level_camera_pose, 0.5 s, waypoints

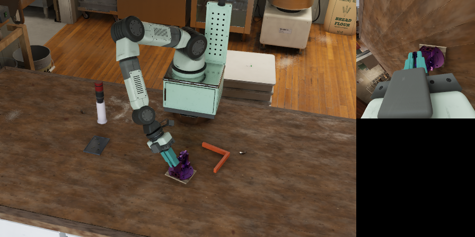R 15 1129 1241, 53 79 -31, -68 62 40, 10. Camera 1228, 2 59 81, 100 -3 0
R504782560553579469432562540010

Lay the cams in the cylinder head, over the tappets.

R504783560554579470432561540022
